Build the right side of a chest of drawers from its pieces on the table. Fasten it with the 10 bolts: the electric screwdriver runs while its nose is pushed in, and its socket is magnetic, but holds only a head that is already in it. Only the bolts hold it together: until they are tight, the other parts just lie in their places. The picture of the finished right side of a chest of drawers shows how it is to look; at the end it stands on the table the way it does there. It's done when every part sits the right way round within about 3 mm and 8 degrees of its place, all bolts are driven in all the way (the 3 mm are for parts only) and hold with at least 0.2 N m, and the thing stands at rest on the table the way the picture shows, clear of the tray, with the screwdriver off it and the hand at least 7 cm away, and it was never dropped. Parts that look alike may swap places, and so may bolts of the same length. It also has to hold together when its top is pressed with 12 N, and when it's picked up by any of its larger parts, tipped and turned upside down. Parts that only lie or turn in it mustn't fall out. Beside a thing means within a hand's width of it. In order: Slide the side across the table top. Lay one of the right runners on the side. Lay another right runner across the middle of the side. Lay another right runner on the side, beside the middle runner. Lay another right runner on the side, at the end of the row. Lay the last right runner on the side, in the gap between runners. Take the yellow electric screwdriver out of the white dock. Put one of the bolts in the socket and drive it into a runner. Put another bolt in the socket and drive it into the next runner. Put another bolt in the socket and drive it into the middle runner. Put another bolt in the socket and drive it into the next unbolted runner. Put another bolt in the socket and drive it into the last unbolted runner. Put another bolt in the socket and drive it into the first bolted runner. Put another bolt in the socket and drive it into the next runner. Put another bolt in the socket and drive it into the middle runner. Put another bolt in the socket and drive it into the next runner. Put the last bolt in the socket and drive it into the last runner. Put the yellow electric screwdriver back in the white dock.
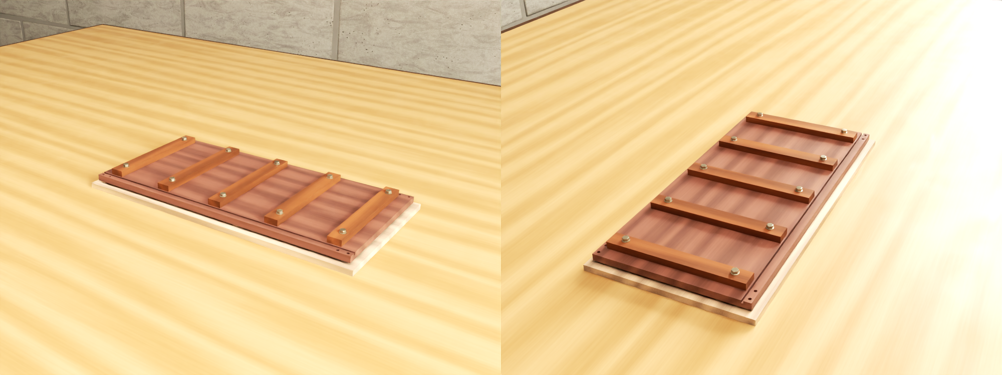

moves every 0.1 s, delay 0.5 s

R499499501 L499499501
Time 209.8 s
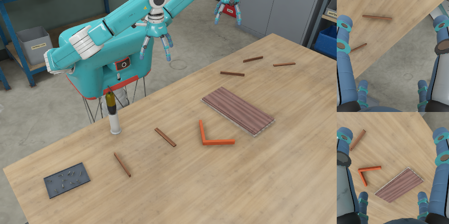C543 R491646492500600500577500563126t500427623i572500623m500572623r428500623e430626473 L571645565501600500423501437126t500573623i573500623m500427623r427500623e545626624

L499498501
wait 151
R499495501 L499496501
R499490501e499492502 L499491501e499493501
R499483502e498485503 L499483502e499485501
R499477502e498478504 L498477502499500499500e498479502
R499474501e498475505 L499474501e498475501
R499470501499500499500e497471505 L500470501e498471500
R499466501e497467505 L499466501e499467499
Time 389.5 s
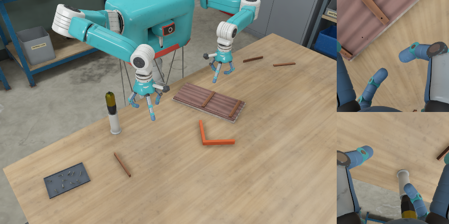C543 R479684451500600500406500465061t500458622i596500608m500532613r404500609e416609480 L566695528500600499410501545027t500520611i596500608m500480611r404500609e601644589

R487523468500494500500t500505500 L529487541501497500500
R487524468500493500500t500505500 L529489541500497500500
R487524470499494500500 L528488540500496500500
R489523472499495500500 L528487540501496500500
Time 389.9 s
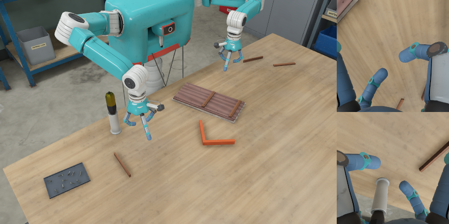C543 R474694437500600500410500457037t500471612i596500608m500522611r404500609e418615476 L579691545501600499408501539027t500520611i596500608m500480611r404500609e611641607

R492521477499496499500 L526488537501496500500
R494519483500497500500 L524489532500497500500
R497513490500498500500 L519490524500498500500
R499507496 L512493516500498500500
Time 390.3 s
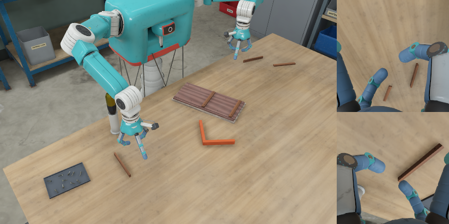C543 R468705422500600500414500449030t500478611i596500608m500521611r404500609e422624473 L591686563501600499406501534027t500520611i596500608m500480611r404500609e617638628

R499502499 L506496509
R499500500499500500500
hold
hold
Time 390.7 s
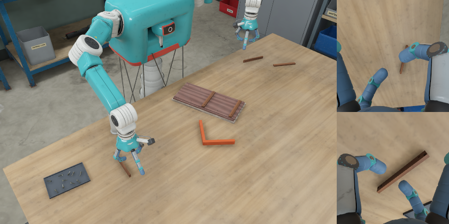C543 R465715413500600500417500444029t500479611i596500608m500521611r404500609e428634470 L602681577500600499404501529027t500520611i596500608m500480611r404500609e616634647

hold
hold
hold
hold
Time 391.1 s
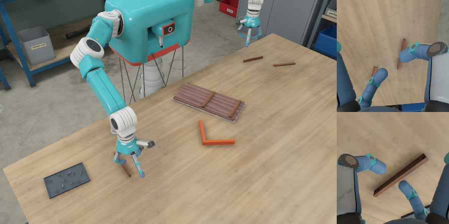C543 R465717413500600500417500444029t500479611i596500608m500521611r404500609e429636470 L605680580500600500404501528027t500520611i596500608m500480611r404500609e615632652

hold
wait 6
R498498501
R494500501
R489503501
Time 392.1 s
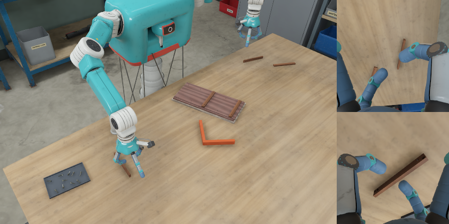C543 R465716413500600500417500444029t500479611i596500608m500521611r404500609e429636470 L605681580500600500404501528027t500520611i596500608m500480611r404500609e615633652

R484507502
R483510502500501500500
R489512501
R496512501e503504499
R502508502
R503503503
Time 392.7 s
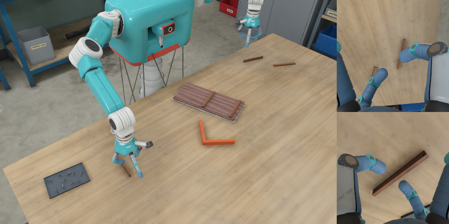C543 R463717413500600500417500444029t500479611i596500608m500521611r404500609e427636470 L605681580500600500404500528027t500520611i596500608m500480611r404500609e615633652

R503501504
R504497503
R504495503
R503494502
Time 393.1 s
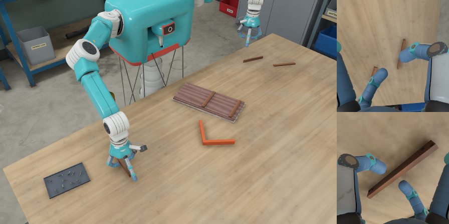C543 R458723413500600500417500445029t500479611i596500608m500521611r404500609e425638470 L605680580500600500404500528027t500520611i596500608m500480611r404500609e615632652

R502493502
R503491502
R505487499
R508483496
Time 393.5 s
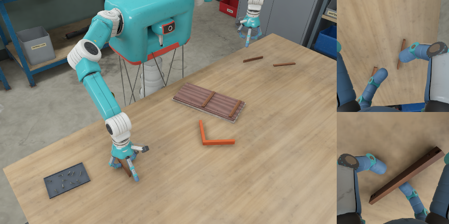C543 R460724414500600500417500445029t500479611i596500608m500521611r404500609e426638470 L605681580500600500404500528027t500520611i596500608m500480611r404500609e615632652

R510483495
R510486496
R506491497
hold
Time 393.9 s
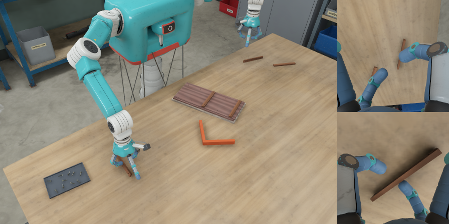C543 R461722415500600500417500445029t500479611i596500608m500521611r404500609e426636470 L605681580500600500404500528027t500520611i596500608m500480611r404500609e615632652

hold
hold
hold
hold
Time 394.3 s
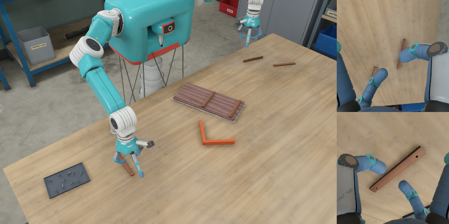C543 R465716413500600500417500445029t500479611i596500608m500521611r404500609e429635470 L605681580500600500404501528027t500520611i596500608m500480611r404500609e615632652

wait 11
R499498501t500501500m500499500
R495501502t500501499i499500501m500496498
R489505503t500505497i497500502m500490495r503500502
R484510503t500508495i494500505m500486492r506500505
R484512503t500499501i501500499m500502501r499500499
R489511503m500507504
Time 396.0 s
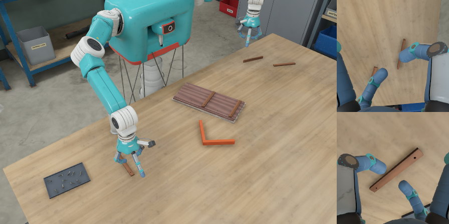C543 R465716413500600500417500445029t500479611i596500608m500521611r404500609e430635470 L605681580500600500404500528027t500520611i596500608m500480611r404500609e615632652

R495508501
R499504500
hold
hold
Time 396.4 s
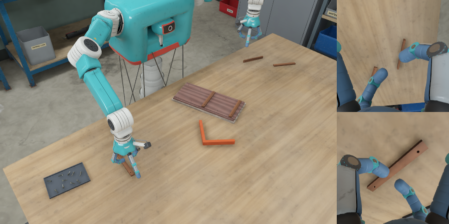C543 R461719414500600500417500445013t500485608i593500612m500511606r407500612e427635470 L605680580500600500404501528027t500520611i596500608m500480611r404500609e615632652

R499498501
hold
hold
hold
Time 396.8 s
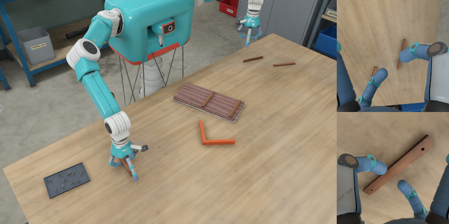C543 R459723414500600500417500445026t500480611i596500609m500519611r404500609e425637470 L605681580500600500404500528027t500520611i596500608m500480611r404500609e615632652

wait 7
R500499501
R500501501
R500503501
R500503500
R500502501500499499500
R500501501
R500500501
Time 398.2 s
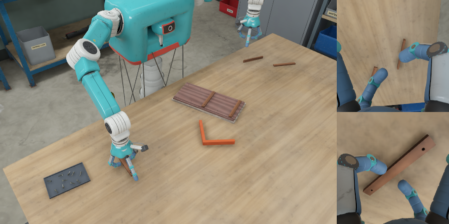C543 R459723414500600500417500445026t500480611i596500609m500520611r404500609e425637470 L605681580500600500404501528027t500520611i596500608m500480611r404500609e615632652

R500500501
R500500501
R499500500
R499498501
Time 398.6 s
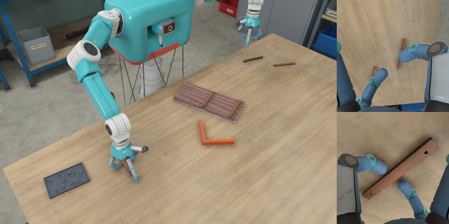C543 R459725414500600500417500444026t500480611i596500609m500520611r404500609e425638470 L605681580500600500404500528027t500520611i596500608m500480611r404500609e615632652

hold
hold
R500498500
hold
hold
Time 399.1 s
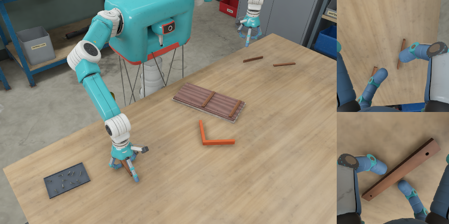C543 R459726414501600500417500444026t500480611i596500609m500520611r404500609e426639469 L605680580500600500404501528027t500520611i596500608m500480611r404500609e615632652

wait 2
R500499501
R500500501t500504500m500497500
Rt500505500m500495500
Rt500505500
R499500501t500504500m500495500
Rt500504500m500495500
Rt500504500
Rt500501499i499500500m500498499r501500501
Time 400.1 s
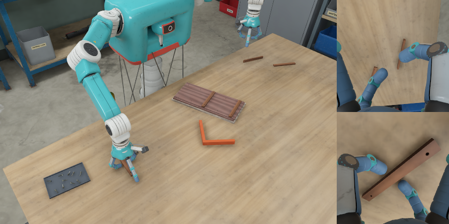C543 R459726414501600500417500444026t500480611i596500609m500520611r404500609e425639469 L605680580500600500404501528027t500520611i596500608m500480611r404500609e615632652

Rt500501498i496500504m500496497r504500504
Ri495500504r505500504
Rt500502499i495500504m500496498r505500504
Ri495500504r505500504
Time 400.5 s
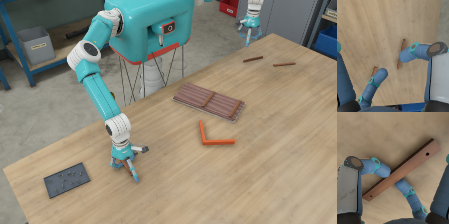C543 R459726414501600500417500444014t500487611i596500609m500514611r404500609e425639469 L605681580500600500404501528027t500520611i596500608m500480611r404500609e615632652

Ri495500504m500497499r505500504
Ri495500504
hold
Ri495500504
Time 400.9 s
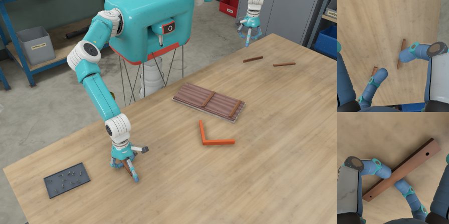C543 R459726414501600500417500444012t500487610i594500611m500512610r406500611e425639469 L605681580500600500404500528027t500520611i596500608m500480611r404500609e615632652

hold
hold
hold
hold
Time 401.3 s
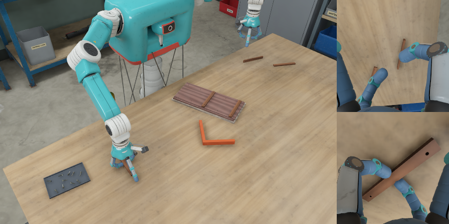C543 R459726415500600500417500444011t500487610i592500612m500512610r408500612e425639469 L605680580500600500404501528027t500520611i596500608m500480611r404500609e615632652

hold
hold
hold
hold
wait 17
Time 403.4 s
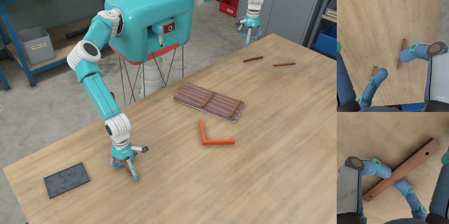C543 R459726415501600500417500444011t500487610i592500612m500512610r408500612e425639469 L605680580500600500404501528027t500520611i596500608m500480611r404500609e615632652

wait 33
R500498500
R500495500
R500487500
R501477501
R502466503500499500500i498500501
R503458505500497500500
R505454509500495500500i498500501
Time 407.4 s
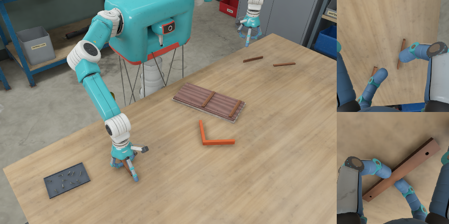C543 R459726415501600500417500444011t500487610i592500612m500512610r408500612e425639470 L605680580500600500404501528027t500520611i596500608m500480611r404500609e615632652

R507453513500493500500t500503499i497500502
R509450515500493500500i496500502
R510448514500493500500e494475508
R510448514500492500500i497500501m500496498
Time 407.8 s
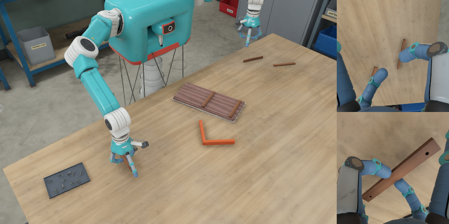C543 R460717415500600500418500443011t500487610i587500616m500512610r413500616e423634470 L605680580500600500404500528027t500520611i596500608m500480611r404500609e615632652

R509450515500492500500i498500501
R509453515501492500500
R512456517501490500500
R517465523500487501500
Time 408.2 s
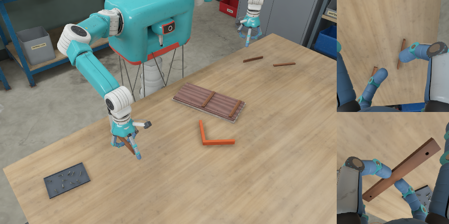C543 R462700419501600500422500437011t500488610i585500617m500512610r414500617e418623473 L605680580500600500404500528027t500520611i596500608m500480611r404500609e615632652

R521475529500485501500e502486506
R524488534500482500500
R527499537500480500500
R525512535500481500500
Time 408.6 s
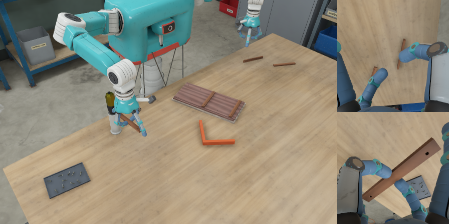C543 R467677425501600500431500428011t500488611i581500619m500512610r414500617e416615477 L605680580500600500404501528027t500520611i596500608m500480611r404500609e615632652

R523522531501483500500
R520531527501485500500
R518537525500486499500e512506495
R516540524500487499500
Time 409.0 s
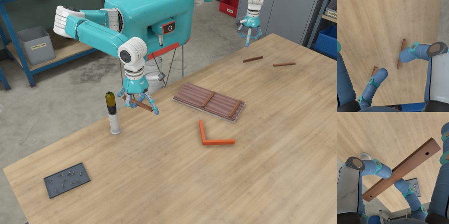C543 R476666437500600500449500414011t500488611i581500619m500512610r414500617e417609479 L605680580500600500404501528027t500520611i596500608m500480611r404500609e615631652

R515540524500487500500
R517538525500486500500
R519535526500486499500
R522529529500485499500
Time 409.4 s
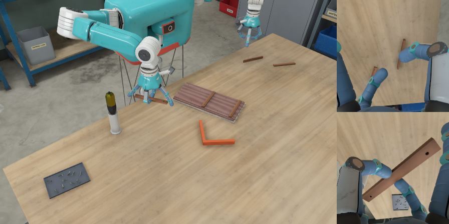C543 R486675450500600500473500404011t500488611i581500619m500512610r414500617e420611477 L605681580500600500404500528027t500520611i596500608m500480611r404500609e615632652

R525523532500482500500e531507497
R529515535500480500500
R530509537500479500500
R530506539500478500500
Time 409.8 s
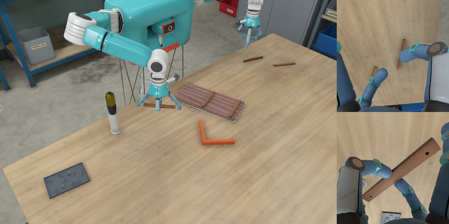C543 R493691459500600500490500401011t500488611i581500619m500512610r414500617e427615475 L605680580500600500404501528027t500520611i596500608m500480611r404500609e615631652

R530505540500477500500e536503507
R531505542500477499500
R531505541500477499500
R531503541501477499500
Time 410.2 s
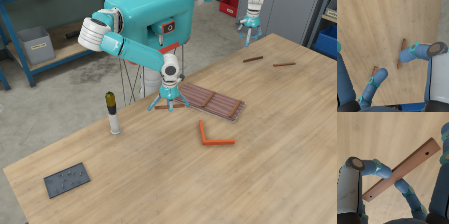C543 R505704473500600500518500402011t500488611i581500619m500512610r414500617e440619473 L605680580501600500404501528027t500520611i596500608m500480611r404500609e615631652

R529504541501478500500
R528506539500479500500e538506517
R526507536500480500500
R520508529500484500500
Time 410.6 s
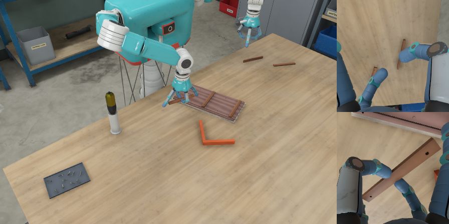C543 R518708491500600500550500413011t500488611i581500619m500512610r414500617e456621476 L605681580500600500404500528027t500520611i596500608m500480611r404500609e615632652

R513511521500489499500
R508508511500494499500
R503506505
hold
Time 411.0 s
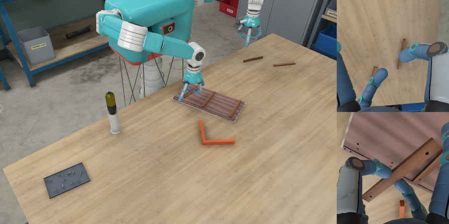C543 R531710508500600501576501435011t500488611i581500619m500512610r414500617e472624482 L605680580500600500404500528027t500520611i596500608m500480611r404500609e615632652

Rt500503498
hold
hold
hold
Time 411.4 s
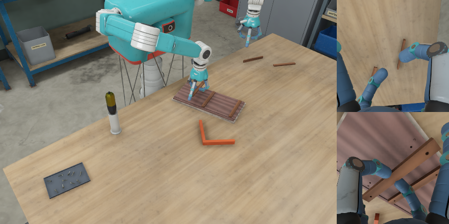C543 R538715517500600501586500449011t500488611i581500619m500512610r414500617e481628487 L605681580500600500404500528027t500520611i596500608m500480611r404500609e615631652

hold
hold
hold
hold
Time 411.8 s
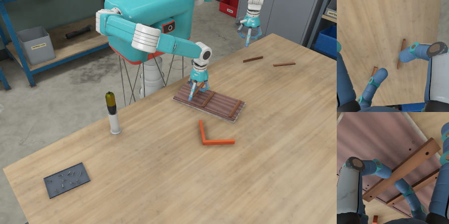C543 R538716517500600501586500449011t500488610i581500619m500512610r414500617e481629487 L605681580500600500404500528027t500520611i596500608m500480611r404500609e615631652

hold
hold
hold
hold
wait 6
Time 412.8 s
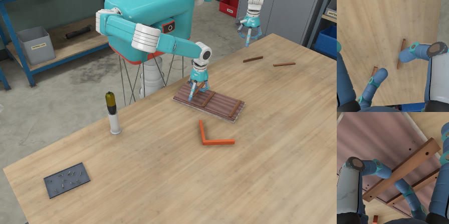C543 R538716517500600501586500449011t500488610i581500619m500512610r414500617e481629487 L605681580500600500404500528027t500520611i596500608m500480611r404500609e615631652

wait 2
R499499500
R497502498
R494505496
R493507495
R493508495
R495506497499500500500
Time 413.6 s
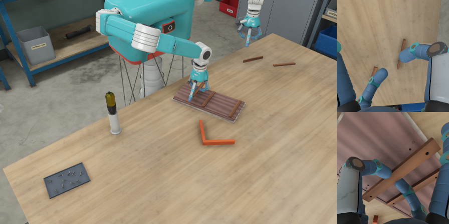C543 R538716517500600501586500449011t500488610i581500619m500512610r414500617e481629487 L605681580500600500404500528027t500520611i596500608m500480611r404500609e615631652

R498503499
R500500501
hold
hold
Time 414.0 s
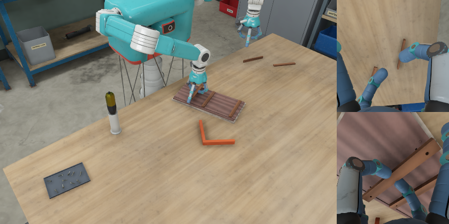C543 R537718516500600501586500449011t500488610i581500619m500512610r414500617e480630486 L605681580500600500404500528027t500520611i596500608m500480611r404500609e615631652

hold
hold
hold
hold
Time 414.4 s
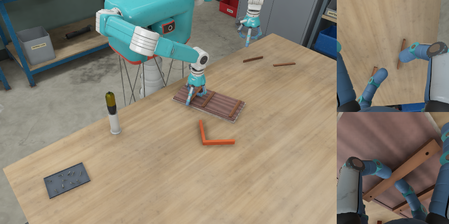C543 R535721515500600500586500449011t500488610i581500619m500512610r414500617e480631485 L605681580500600500404500528027t500520611i596500608m500480611r404500609e615631652

hold
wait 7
R500499500
R500500500
hold
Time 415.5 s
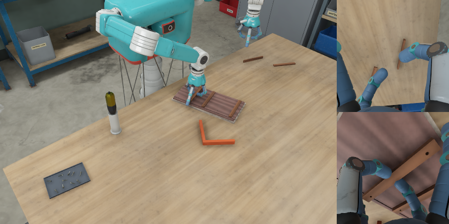C543 R536721515500600500586500449011t500488610i581500619m500512610r414500617e480631485 L605681580500600500404500528027t500520611i596500608m500480611r404500609e615631652

R499501501
R499501501
R499501500
hold
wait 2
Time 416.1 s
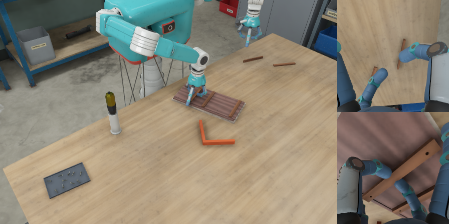C543 R536721515500600500586500449011t500488610i581500619m500512610r414500617e480632485 L605681580500600500404500528027t500520611i596500608m500480611r404500609e615631652

Rt500502499
hold
hold
hold
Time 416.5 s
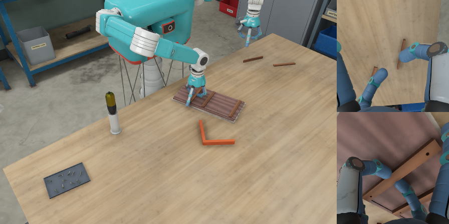C543 R536722515500600500586500449011t500488610i581500619m500512610r414500617e480632485 L605681580500600500404501528027t500520611i596500608m500480611r404500609e615631652

Rm500496498
Rm500497499
hold
hold
hold
